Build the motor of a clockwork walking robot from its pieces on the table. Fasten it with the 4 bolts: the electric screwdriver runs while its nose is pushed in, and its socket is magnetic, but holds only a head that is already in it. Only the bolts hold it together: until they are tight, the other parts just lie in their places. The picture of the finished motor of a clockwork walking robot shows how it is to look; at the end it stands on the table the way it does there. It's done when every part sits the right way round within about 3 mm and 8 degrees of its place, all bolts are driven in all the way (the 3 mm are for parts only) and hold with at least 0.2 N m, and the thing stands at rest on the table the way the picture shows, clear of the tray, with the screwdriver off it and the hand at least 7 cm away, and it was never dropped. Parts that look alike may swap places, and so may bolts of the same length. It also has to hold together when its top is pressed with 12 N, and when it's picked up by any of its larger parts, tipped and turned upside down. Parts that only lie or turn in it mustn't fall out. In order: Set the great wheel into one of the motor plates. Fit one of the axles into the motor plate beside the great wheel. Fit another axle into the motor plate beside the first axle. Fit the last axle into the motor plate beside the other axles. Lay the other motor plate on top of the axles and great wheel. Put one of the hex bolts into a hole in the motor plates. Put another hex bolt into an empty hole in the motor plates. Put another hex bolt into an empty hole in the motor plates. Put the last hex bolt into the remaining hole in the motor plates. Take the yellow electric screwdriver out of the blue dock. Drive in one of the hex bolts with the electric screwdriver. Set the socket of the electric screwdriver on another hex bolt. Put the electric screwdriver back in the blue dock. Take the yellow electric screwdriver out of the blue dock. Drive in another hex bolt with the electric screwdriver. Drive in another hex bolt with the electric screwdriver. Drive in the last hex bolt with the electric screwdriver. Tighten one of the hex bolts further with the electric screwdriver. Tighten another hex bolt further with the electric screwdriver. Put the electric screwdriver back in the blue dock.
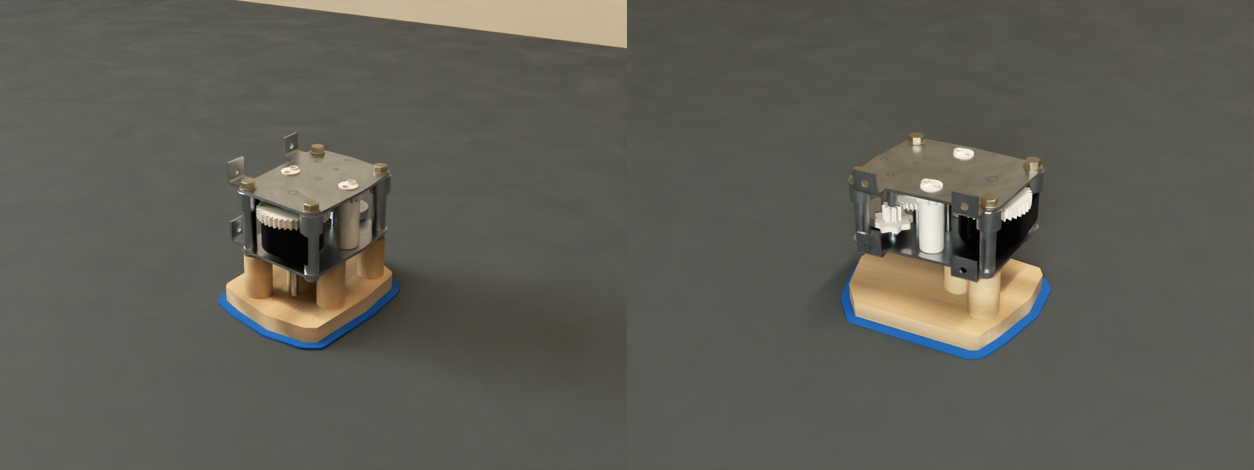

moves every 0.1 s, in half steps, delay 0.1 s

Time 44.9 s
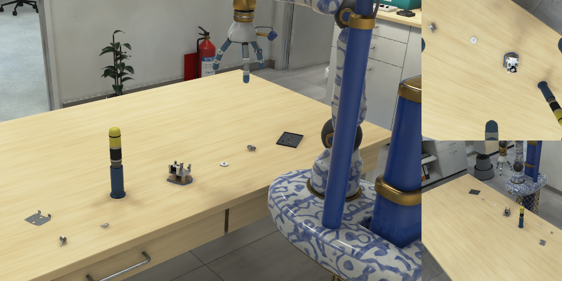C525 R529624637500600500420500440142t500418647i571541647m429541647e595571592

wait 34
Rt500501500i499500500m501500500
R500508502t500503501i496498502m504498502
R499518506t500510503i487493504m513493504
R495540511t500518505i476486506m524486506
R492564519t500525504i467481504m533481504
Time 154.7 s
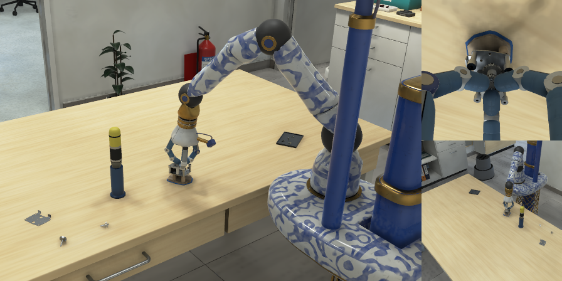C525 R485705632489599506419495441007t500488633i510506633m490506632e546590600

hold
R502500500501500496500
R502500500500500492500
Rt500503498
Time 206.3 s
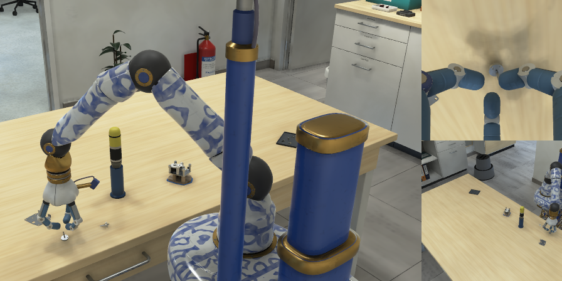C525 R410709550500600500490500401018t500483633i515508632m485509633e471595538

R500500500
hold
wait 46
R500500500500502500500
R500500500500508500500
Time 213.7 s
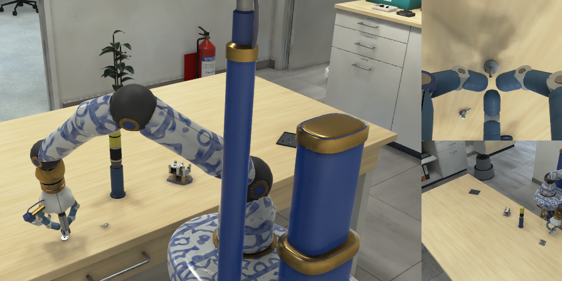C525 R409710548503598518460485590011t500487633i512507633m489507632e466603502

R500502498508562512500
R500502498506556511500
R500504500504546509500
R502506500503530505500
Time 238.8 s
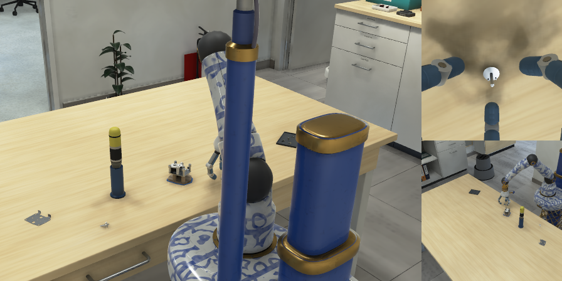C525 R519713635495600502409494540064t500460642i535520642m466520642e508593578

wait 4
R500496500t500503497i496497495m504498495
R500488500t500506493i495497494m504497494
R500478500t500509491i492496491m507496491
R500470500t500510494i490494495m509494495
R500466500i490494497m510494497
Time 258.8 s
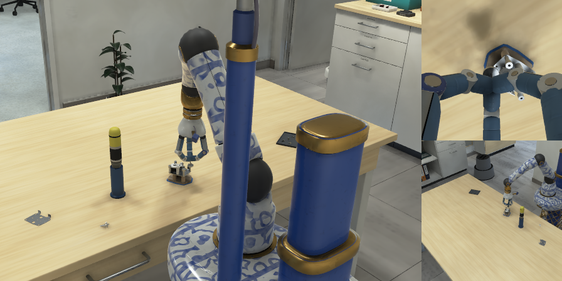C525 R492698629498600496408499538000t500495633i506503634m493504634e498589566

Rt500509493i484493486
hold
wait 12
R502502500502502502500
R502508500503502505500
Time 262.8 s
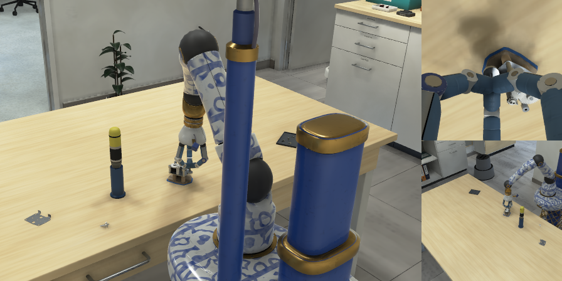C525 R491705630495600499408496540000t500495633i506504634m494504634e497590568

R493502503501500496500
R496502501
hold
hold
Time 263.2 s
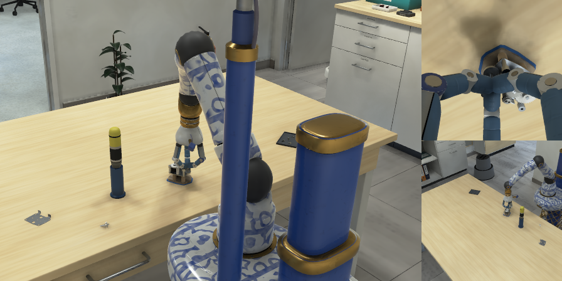C525 R490705630498600499409498540000t500495633i506504634m494504634e495591568

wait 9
Ri483494485
hold
hold
hold
hold
R500502500
R500504500502500500500
hold
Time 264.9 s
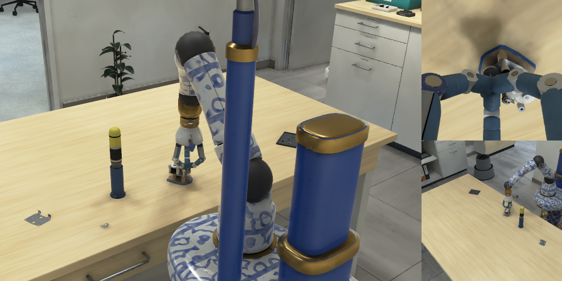C525 R490705630498600500409498540000t500495633i506504634m493504634e495591568

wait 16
Rt500508495
hold
hold
hold
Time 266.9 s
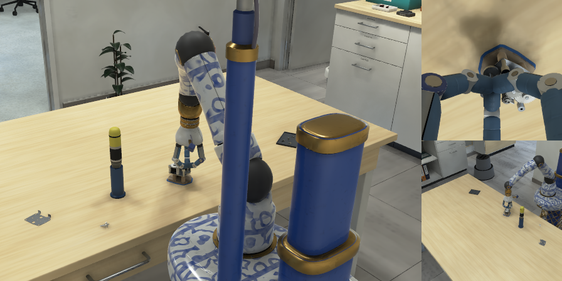C525 R490705630497600500409498540000t500495633i506504634m493504634e495591568

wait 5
Rt500507495
R502502500503500505500
R502500500506500510500
R502500498508500512500
R500500498508500512500
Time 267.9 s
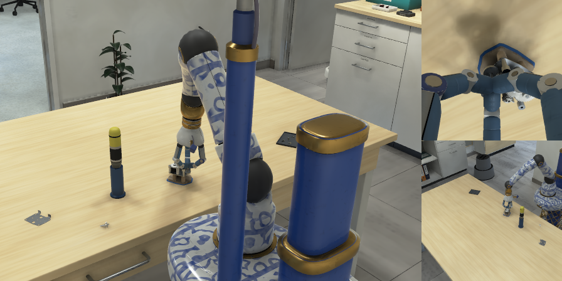C525 R490705630493600503409492540000t500495633i506504634m493504634e497590568

hold
R500500500498500498500
hold
R500502502497500497500
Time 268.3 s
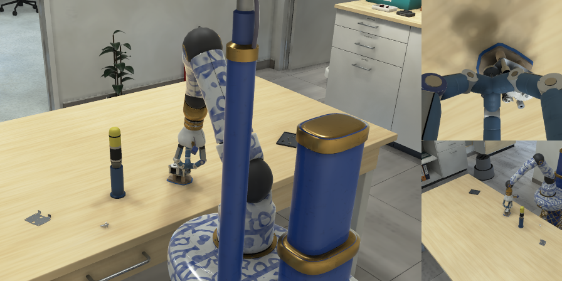C525 R490705630491599505409490540000t500495633i506504634m494504634e500589567

R500502500
hold
hold
R500500500m515492486
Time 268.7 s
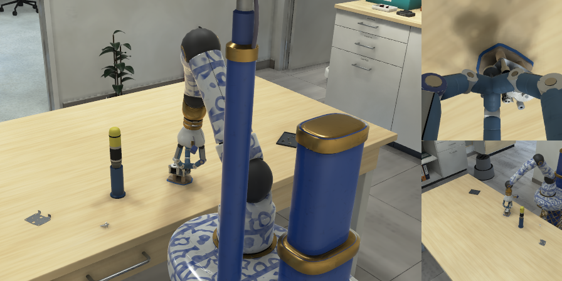C525 R490705630491600503409491540000t500495633i506504634m494504634e499589568

hold
hold
Ri483494484
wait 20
R500500500502500500500
R500500500503500503500
R500500498507500506500
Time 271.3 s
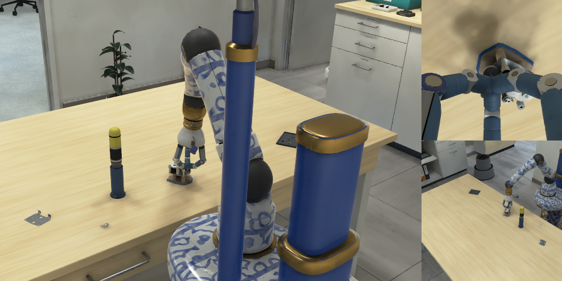C525 R490705630491599504409490540000t500495633i506504634m494504634e499589567

R502500498505500505500
hold
hold
hold
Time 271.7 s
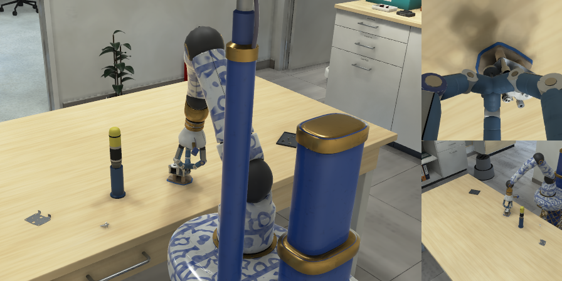C525 R490705630488599507409486540000t500495633i506504634m494504634e501588567

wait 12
Rt500505497i484495486m514492488
Rt500503498i487496489m511494490
Ri490497491m509495492
Rt500502499i492497494m508496494
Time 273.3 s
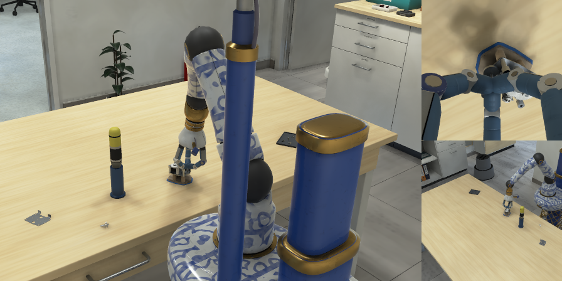C525 R490705630488599507409486540000t500495633i506504634m494504634e501588567

Rt500502498i495498496m505497496
Rt500501499i498499499m502499499
Rt500499500i501500500m499500500
Rt500499500i501501500m499501500
Rt500498500i502501500m498501500
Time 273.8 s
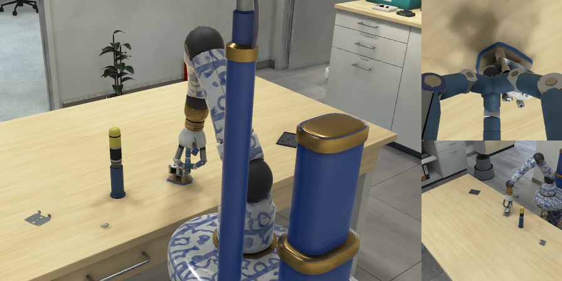C525 R490705630488599507409486540000t500494633i506504634m493504634e501588567

Rt500497500i503502500m497502500
Rt500497500
Rm497502500
Ri502501501m497502501
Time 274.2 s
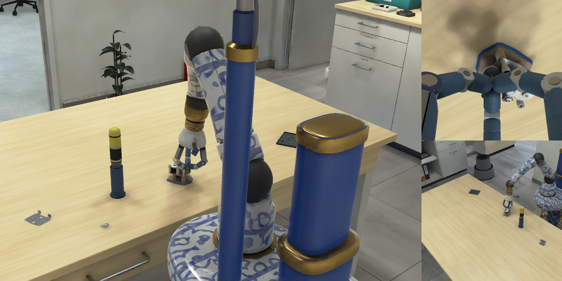C525 R490705630488599507409486540003t500491633i508505633m492505633e501588567

Rt500499500i502501501m496502501
Rm496502502
Ri503501501
hold
R500494502i503501501m495502503
R500488502500502500500t500498500i504502501m494503503
R500486500498514502500i502501500m498501501
R498486500496526501500i499500499m502499498e486498489
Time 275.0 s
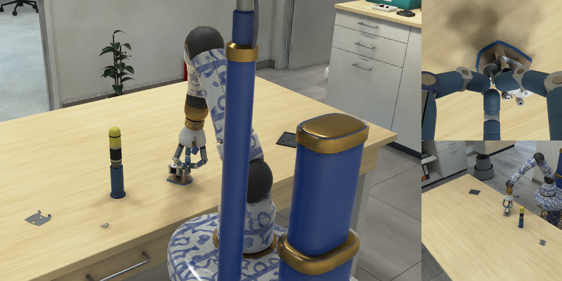C525 R490704630488599507409486540009t500489633i511507634m488507635e501587566

R498490500494542501500t500500499i498499499m503498498
R498494500494556501500t500498499i500500499m501500498
R498496502493562503500
R498498502491564502500
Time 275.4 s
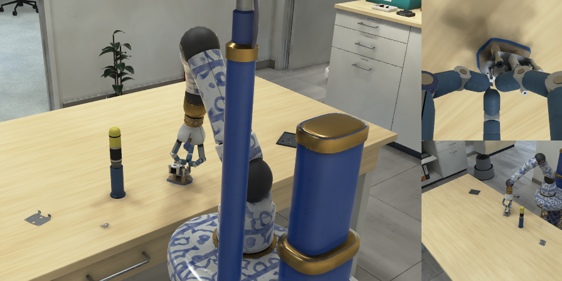C525 R490702630489599507426488566009t500488632i511506633m489506633e498588564

R498498502491566502500m499500500
R500496502492566500500t500498500i502501500m498501500
R500496500492566500500e471512492
R498498502494564501500i502501500
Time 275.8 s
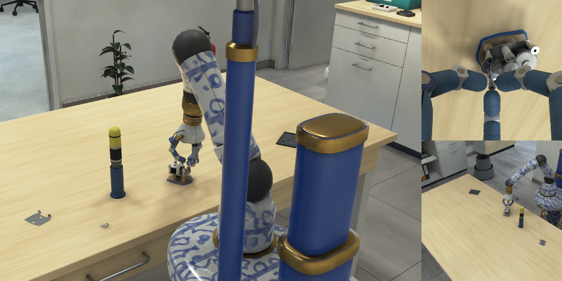C525 R489701631491599505466492594012t500486632i512507633m488507633e493589563

R496498501494564501500
R498498502494566501500t500497500i503501500m497501500
R498498500494566501500
R500498500494566501500t500498500m498501500
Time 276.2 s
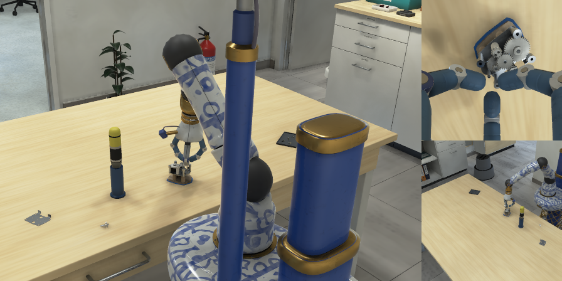C525 R489701631493600504514497599016t500484632i514508633m486508633e488592562

R498496502496564501500e473516492
R498496502496564499500t500498500i502502500m498501500
R498496502496566499500m498501500
R500498502496566501500m498501500
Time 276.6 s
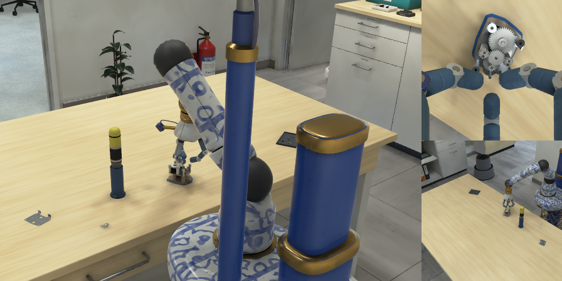C525 R488700631495600503559500581021t500481632i516509633m484509633e482595561

R500498502496564499500
R498498500494566499500t500497500i502501500m498501500
R498496500496566499500i502501500m498501500e472522496
R500496502496564499500m498501500
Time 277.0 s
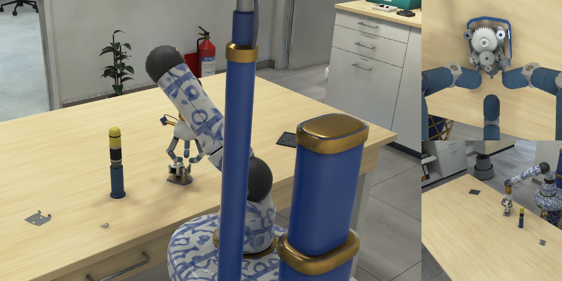C525 R488700632496600502590502543025t500479632i518511633m482510633e477599560

R498498502496564499500
R498498502498566500500t500498500i502501500m498502500
R498498500498566498500i502501500
R498496500498564498500i502501500m498501500
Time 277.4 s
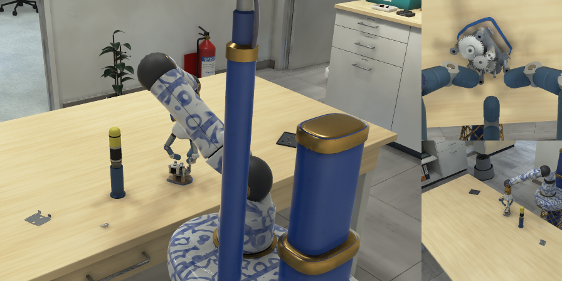C525 R488699632498600501600502495030t500477632i519512633m480511633e472603559

R500496502498558498500e478524497
R500498502498550498500
R498500500498534500500
R500500500498520500500
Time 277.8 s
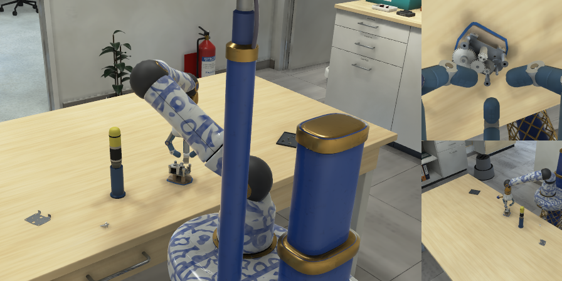C525 R488698632500600500588500453033t500476632i521513633m478512633e468608558

R500498500500510500500
hold
hold
hold
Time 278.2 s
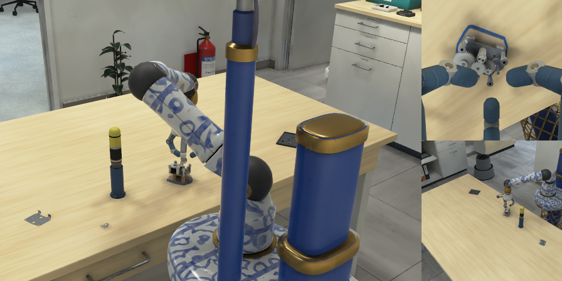C525 R488698632500600500583500444033t500476632i521513633m478512633e468608558

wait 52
R500500500500498500500
R500500500500492500500
R500500500500482500500
R500500500500468500500
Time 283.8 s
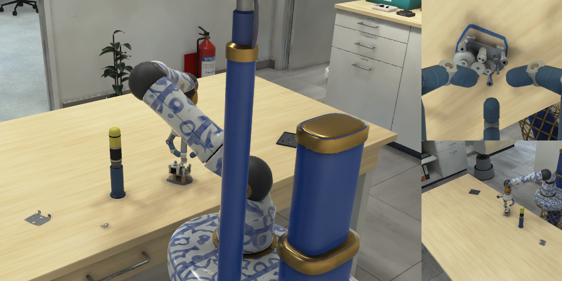C525 R488698632500600500585500447033t500476632i521513633m478512633e468608558

R500500500500454500500
R502500500500442500500
R502500500500436500500
R502502500500434500500e514488503
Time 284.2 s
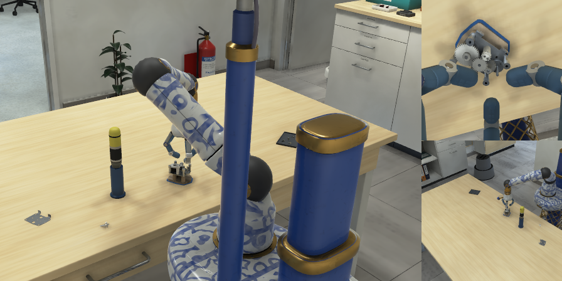C525 R488698632500600500597500477033t500476632i521513633m478512633e470605559

R500500500500434500500
R500502500500434500500
R500500500500434500500
R500500500500432500500
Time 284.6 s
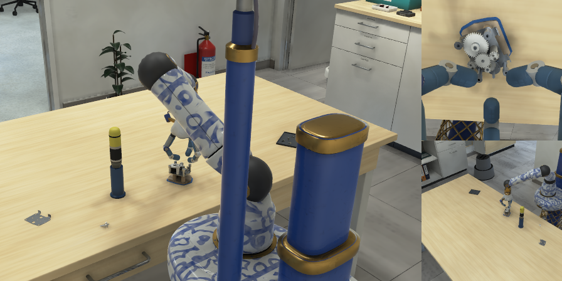C525 R488699632500600500597500526033t500476632i521513633m478512633e474602560

R500500500500432500500t500497501i503501500m498502500
R500502498500434500500m497502500
R500500498500434500500t500497500e513488505
R500500500500434500500i501501500
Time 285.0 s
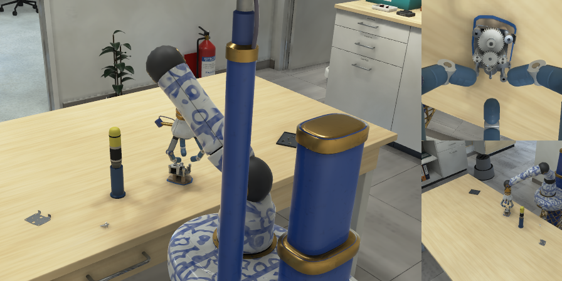C525 R488699632500600500572500570037t500473633i523513633m477513633e479598561

R500500500500432500500
R500500500500432500500
R500502500500434500500
R500502500500434500500
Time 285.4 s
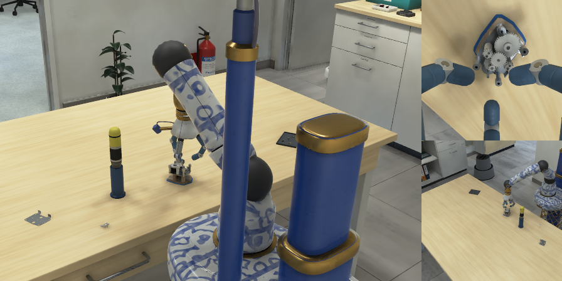C525 R487699632500600500528500596040t500472632i524514633m475514633e483595562

R500500500500434500500
R500500500500434500500
R500500500498434500500e515496505
R500500500500434500500
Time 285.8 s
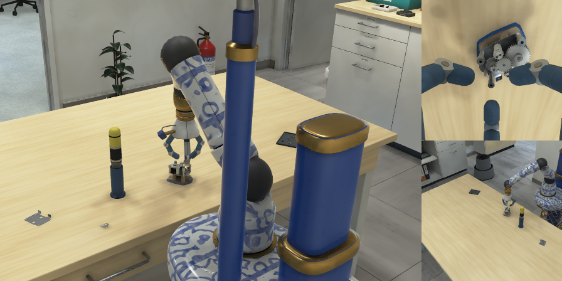C525 R487700632500600500479500598040t500472632i524514633m475514633e487593564

R500500500500434500500
R500500500500432500500
R500500500500434500500t500498500i502501500m499501500
R502500500500434500500
